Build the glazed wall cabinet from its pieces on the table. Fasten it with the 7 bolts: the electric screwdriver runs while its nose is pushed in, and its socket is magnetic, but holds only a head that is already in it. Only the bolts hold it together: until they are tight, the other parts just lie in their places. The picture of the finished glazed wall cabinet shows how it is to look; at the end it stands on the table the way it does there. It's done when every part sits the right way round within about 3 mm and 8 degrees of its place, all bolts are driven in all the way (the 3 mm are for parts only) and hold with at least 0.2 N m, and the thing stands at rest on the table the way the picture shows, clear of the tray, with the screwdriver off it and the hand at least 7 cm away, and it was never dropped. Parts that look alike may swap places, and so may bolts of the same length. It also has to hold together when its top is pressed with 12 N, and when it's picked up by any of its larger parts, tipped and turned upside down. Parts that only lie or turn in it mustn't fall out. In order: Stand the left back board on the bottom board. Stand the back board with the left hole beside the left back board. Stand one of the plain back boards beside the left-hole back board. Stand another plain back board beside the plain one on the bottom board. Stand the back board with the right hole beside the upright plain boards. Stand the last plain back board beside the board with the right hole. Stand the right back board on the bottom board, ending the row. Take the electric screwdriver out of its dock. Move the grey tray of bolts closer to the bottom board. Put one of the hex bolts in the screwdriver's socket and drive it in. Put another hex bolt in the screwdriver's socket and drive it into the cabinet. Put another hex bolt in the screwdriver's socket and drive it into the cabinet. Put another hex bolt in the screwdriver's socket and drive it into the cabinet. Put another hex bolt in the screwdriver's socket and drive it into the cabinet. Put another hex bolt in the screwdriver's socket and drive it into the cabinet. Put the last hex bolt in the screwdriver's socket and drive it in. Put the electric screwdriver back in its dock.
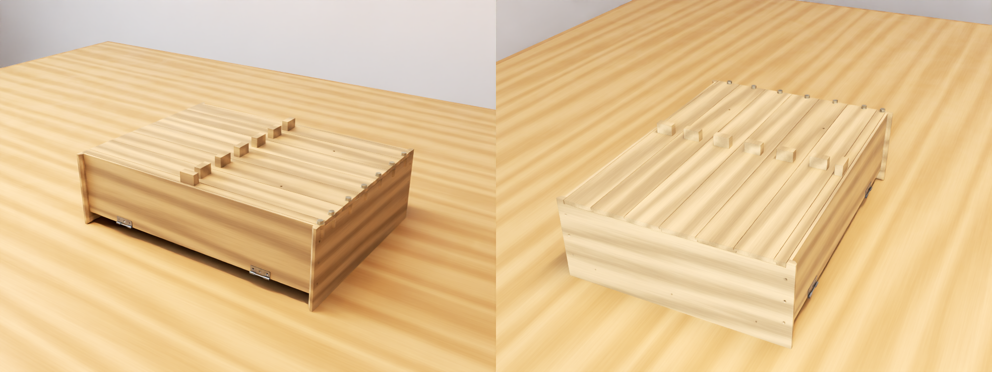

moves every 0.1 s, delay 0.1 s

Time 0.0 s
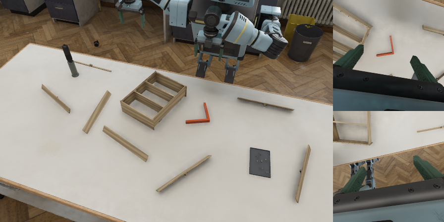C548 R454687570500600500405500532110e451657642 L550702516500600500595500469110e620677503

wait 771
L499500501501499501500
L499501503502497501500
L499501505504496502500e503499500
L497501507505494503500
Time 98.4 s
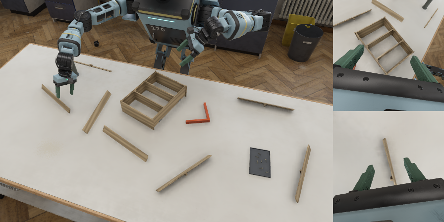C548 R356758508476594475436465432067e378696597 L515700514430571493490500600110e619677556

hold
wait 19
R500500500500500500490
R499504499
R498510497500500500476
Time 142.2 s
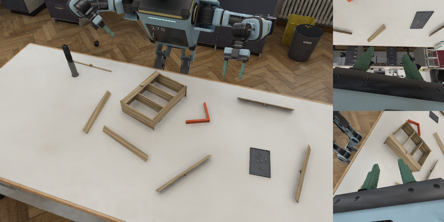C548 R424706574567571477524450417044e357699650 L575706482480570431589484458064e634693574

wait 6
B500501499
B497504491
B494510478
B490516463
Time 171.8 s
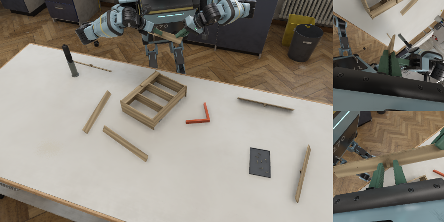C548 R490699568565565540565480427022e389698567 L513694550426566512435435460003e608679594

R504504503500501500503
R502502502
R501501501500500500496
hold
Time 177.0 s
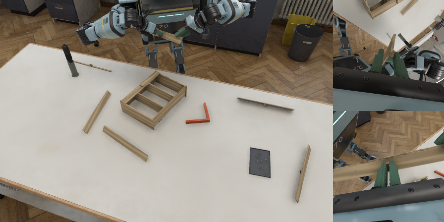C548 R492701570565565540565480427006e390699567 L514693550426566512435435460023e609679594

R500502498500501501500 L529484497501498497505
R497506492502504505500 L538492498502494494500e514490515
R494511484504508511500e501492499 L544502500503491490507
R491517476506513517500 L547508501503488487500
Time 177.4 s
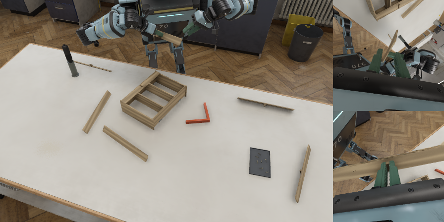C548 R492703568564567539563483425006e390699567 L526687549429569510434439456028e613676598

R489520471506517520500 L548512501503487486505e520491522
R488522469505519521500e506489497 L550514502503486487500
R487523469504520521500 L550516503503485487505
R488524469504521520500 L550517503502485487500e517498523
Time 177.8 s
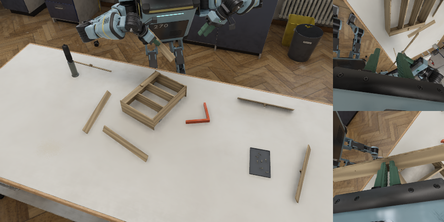C548 R487711556552580531545506411006e392694566 L548691550442581500434454441039e622673608

R488521468503522519500 L549512503501485487506
R488522470502523519500 L549512504501485487500
R488522470500523518500 L549513503500484488505e513501523
R488521469499523517500e511493495 L550513503499484488500
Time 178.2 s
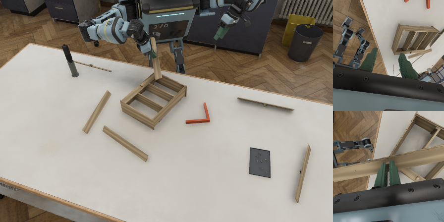C548 R482721543535591522510519402006e396691564 L569698551460591491442467425050e630673619

R487520469498524517500 L550514504499484489505
R488520469497524516500 L549513503498484489500
R488523471496524515500 L546515502498485490503
R489519474495521512500 L537510501498488492500
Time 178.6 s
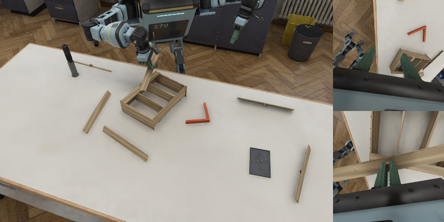C548 R476730529516598510470515406006e401689561 L591704553479596482458474413060e635674629

R490516478495518510500 L526507502498491494500
R492517484496514508500 L517504501499494496500
R495518489497509505500e505501498 L511502500499496497500
R498516494499504502500 Le500503501
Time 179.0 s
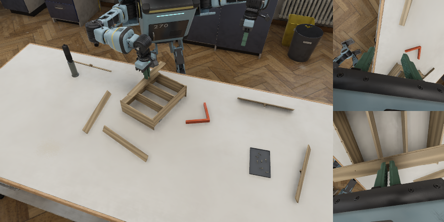C548 R472738519502600501443502418006e406689559 L604708553491597477469475408063e638677634

R500513498e501504499 L500500500500500500504
R500510500
R501502499
R499506501 L500502501500500500497
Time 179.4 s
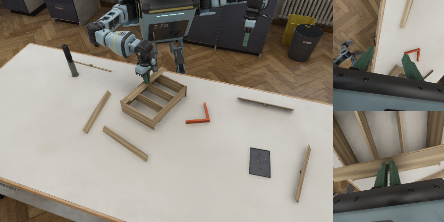C548 R472743518500600500440500420006e406690559 L605707553492597476470475408067e638677634

R500503499
hold
hold
R500500500
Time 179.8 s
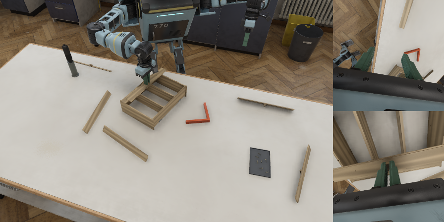C548 R471745518500600500440500420006e406691559 L605708553492597476470475408064e638677635

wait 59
R500501501
R498506501
R496511502
R496514503499501500500
R497515503
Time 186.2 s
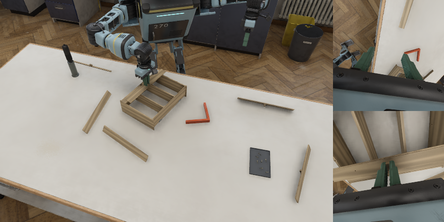C548 R470748518500600500440500420006e405693559 L605708553492597476470475408064e638677635

R497514503
R497513502
R498510502
R499506501
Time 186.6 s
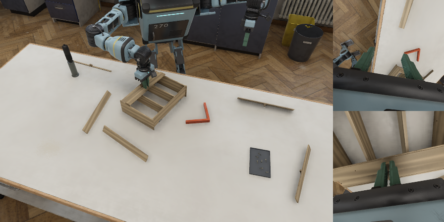C548 R469755519500600499440500420006e403696560 L605708553492597476470475408064e638677635

R499504500
R500503500
R500502500
R500502500
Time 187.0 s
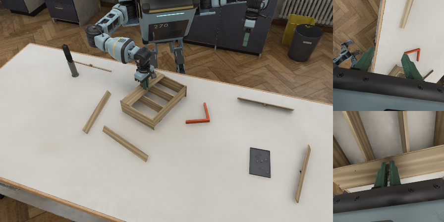C548 R469756519500600499440500420006e403697560 L605708553492597476470475408064e638677635

hold
R499500501
hold
hold
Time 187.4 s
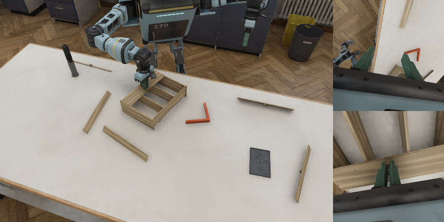C548 R469757520500600499440500420006e403697560 L605708553492597476470475408064e638677635

R500500500
hold
R500501500
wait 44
R500500500500500500515
hold
hold
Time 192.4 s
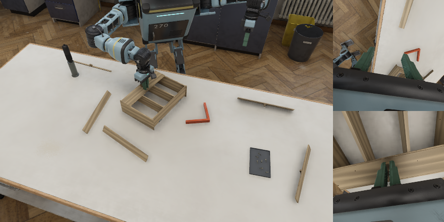C548 R469757520500600500440500420006e403697560 L605708553492597476470475408064e638677635

hold
hold
R500494500 L501506496
R500486500 L503513490
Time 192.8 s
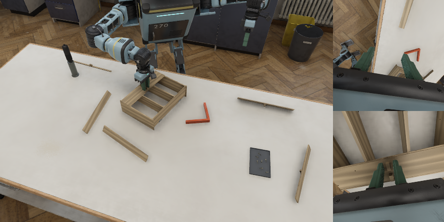C548 R469757520500600500440500420021e403697560 L605708553492597476470475408064e638677635

R500476501500505499500 L504523484
R500469502501511497503e496485503 L505531479
R500469503503519494500 L504534476
R500475503504525492500 L504533474
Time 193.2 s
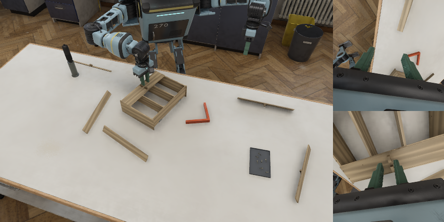C548 R469745520503600500431502428024e402693560 L607719546492597477470475408064e638679631

R500482503505527491500 L504533474
R501483503505528491504 L505531475
R502483504506528491500e489495506 L505532475
R502483504508527492500 L505533475e490510480
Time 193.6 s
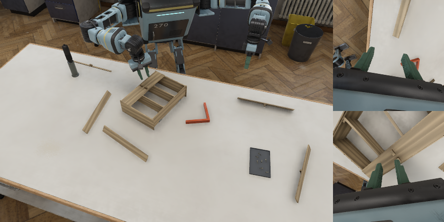C548 R469737522517598503409517463028e397691563 L609733534492597477469475408064e635684622

R501483503509527492500 L505535474
R501482502509527492505e490496507 L505532472
R501484503510526492500 L505531476
R502485504511526492500 L505525480
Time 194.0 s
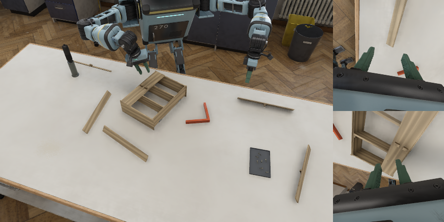C548 R470729523531595506405531505033e393690566 L611748523492597477469475408064e630689613

R502485504513526493500 L503519485
R501484503514525493504 L502513489
R500484503514525493500e492496507 L502509493
R501483503515524493500 L501507495e496502496
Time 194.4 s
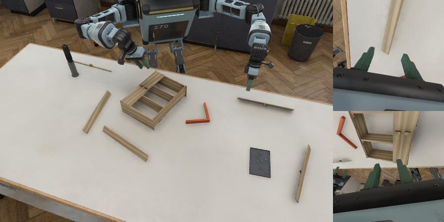C548 R470722525544589509419535547037e389689568 L613756517492597477470475408064e626694606

R501482503516524493500e493498506
R500482502516524493504 Le499498499
R499486503518523494500e493503505
R501481503518522494500
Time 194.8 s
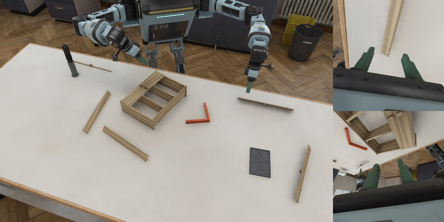C548 R471714526557581511446527580041e386688572 L613757516492597476469475408064e625695605

R500488504518519495500
R501485503515516495500
R500489502512513496500
R500492501509509497505
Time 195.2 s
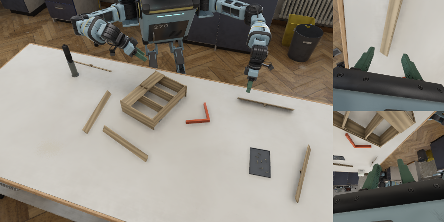C548 R471708527566574513472508596041e383688574 L613757516492597476469475408064e625695605

R500495501506506498500
R500497500504504499497
R500498500
R500499500501500500500
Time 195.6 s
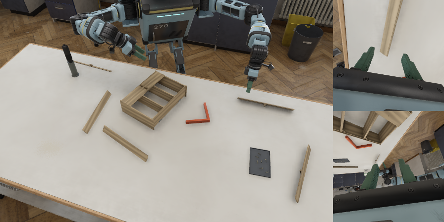C548 R471706527569571514481500598044e382688575 L613757516492597476470475408064e625695605

hold
hold
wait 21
L500500500500500500492
L500504499
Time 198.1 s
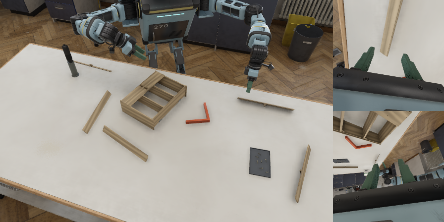C548 R471706527569571514480499598044e382688574 L613757516492597476470475408064e625695605

L500510497500500500479
L499519495
L499526494500501500492
L499527494
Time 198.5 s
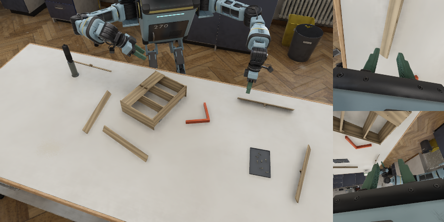C548 R471706527569571514480499598044e382688574 L613762515492597476470475408041e624697604

L499523495
L498518496e493506494
L498515497
L499511497
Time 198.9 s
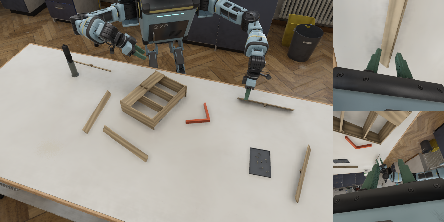C548 R471706527569571514480499598044e382687574 L612772513492597477469475408034e621702601

L500509499
L501503498
L500502499
hold
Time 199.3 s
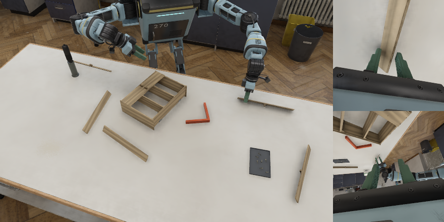C548 R471706527569571514480499598044e382687575 L612776512492597477469475408034e619704599

L500501500
hold
L500500500
hold
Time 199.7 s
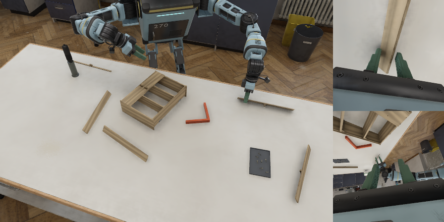C548 R471706527569571514480499598044e382687575 L612776512492597476469475408034e619704599

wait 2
L500500500500500500479
L500499500
L500497500500500500475
L500498500
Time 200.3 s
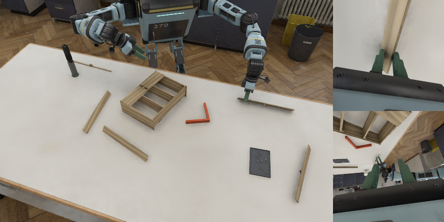C548 R471706527569571514480500598044e382687575 L612775512492597476469475408016e619704599

L500498499
hold
L500498500
hold
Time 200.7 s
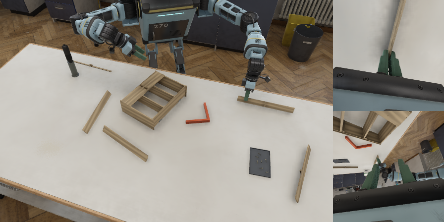C548 R471706527569571514480499598044e382687575 L612774511492597477469475408003e619704599

hold
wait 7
L500497500
L500492500
L500485500
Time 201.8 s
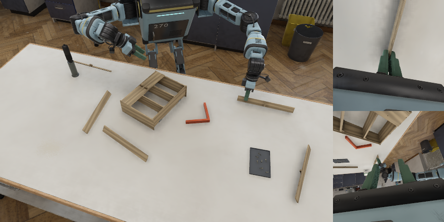C548 R471706527569571514480499598044e382687575 L612774511492597476469475408003e619703600

L500478501
L497472502
L490469506501503500500
L481468510502506501500e504481504
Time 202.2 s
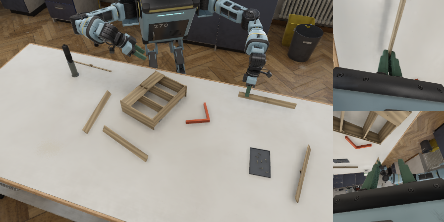C548 R471706527569571514480499598044e382687575 L611765512492597476469475408003e621699601

L470471512503508503500
L462473513504510504500
L460474515504510504500
L460472516503510504500e499486500
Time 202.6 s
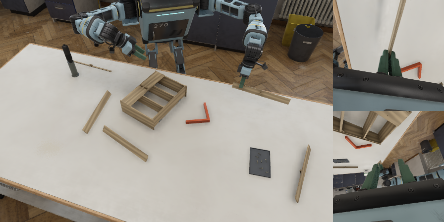C548 R471706527569571514480499598044e382686575 L599752517486597481459477412003e622692603

L460472516503511504500
L461472516503511504500
L461473516503511505500
L461473517503511505500e495488497
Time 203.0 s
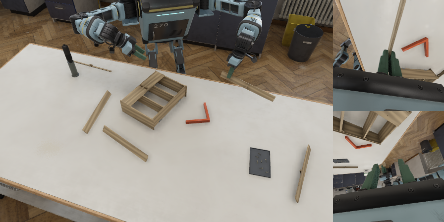C548 R471706527569571514480499598044e382686575 L582739524478597488447478418003e621687602

Re500502500 L460473517503510505500
L459472517502510505500e492488495
R500502500e500505499 L461474517502510505500
L462467515501510506500
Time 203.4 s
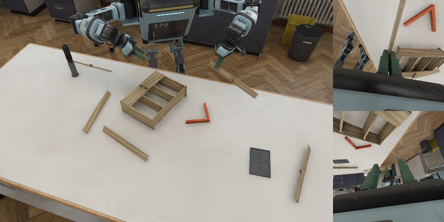C548 R471707527569571515480499598044e382687575 L564728532470595497436478426003e618683601

L462475517503510506500
L461472515502510506500e486489492
L461472516501510506500
L462472516501510506500
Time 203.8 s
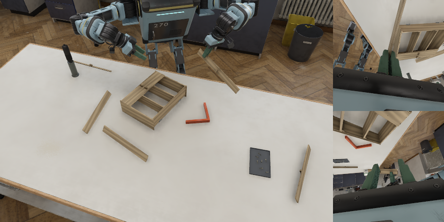C548 R471706527569571514480500598044e382687574 L547715538462592504428473436003e613678597

L463471515501510506500
R506497500503501499500 L463472515500510506500e482490492
R521487498509502495500e514494489 L461471516500510507500
R535477497515502492500 L461471516501509507500
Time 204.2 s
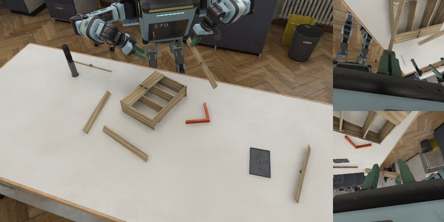C548 R472705527570570515481498598044e383688574 L531702545455589511422467448003e606674594

R542471495518502492500 L461470515500509507500
R539477495518502493500 L465476513500509506500
R532479497515502494500 L471478511500507506500
R525484499512502495500 L477483509500505505500
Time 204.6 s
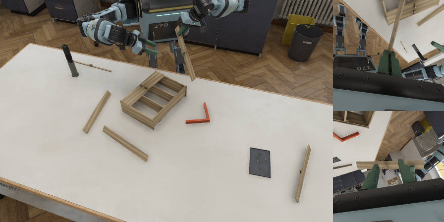C548 R488694525577556529482476595044e396685565 L514690552449584518419459459003e597670590

R518488500508501496500 L484488506500504503500
R512491500505500498500 L489492504500503502500
R507494500503500499500 L493495503
R505496500502500499500e504505497 L496497502500500501500
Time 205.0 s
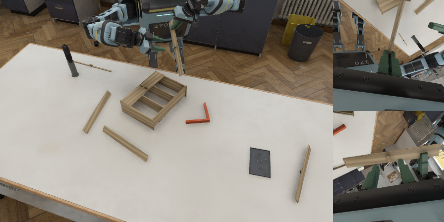C548 R496689525581548535482464591044e403685561 L506684555446581522418455464003e592669588

hold
hold
hold
hold
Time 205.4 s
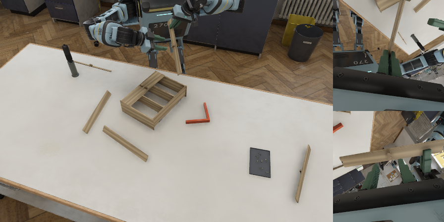C548 R498688525581547536482462591044e404686560 L505683555445580522419454464003e591668588

R500500500
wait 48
R501500500500500500495
R503502502501501500500
R506504504502501500487
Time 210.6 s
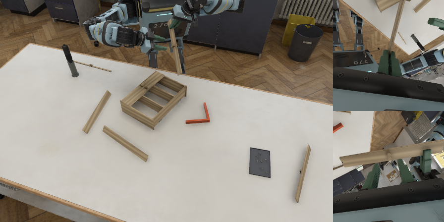C548 R498688525581547536482462591039e404686560 L505683555445581522419454464003e591668588

R509507506502501500500
R512508507503501501494
R513508507503501501500
R513507507502501500500
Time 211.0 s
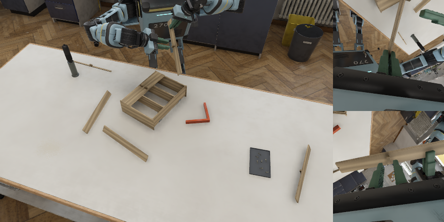C548 R502691528581546536484458589023e404688560 L505683555445581522419454464003e591668588

R512507506501501500500
R510506504
R508504503
R505503503501500500503
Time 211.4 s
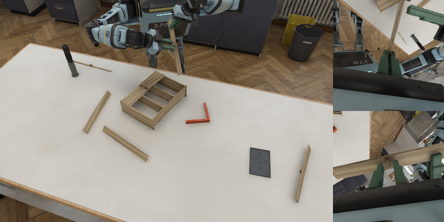C548 R507694530581546536485457589023e406689559 L505683555445581522419454464003e591668588

R503502502
R502502501500500500500
R502501501499500500495
hold
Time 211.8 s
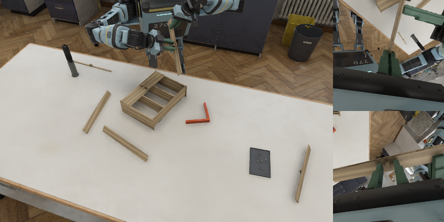C548 R509695531581545536485457589025e406689559 L505683555445581522419454464003e591668588

hold
R500500500500500500479
hold
hold
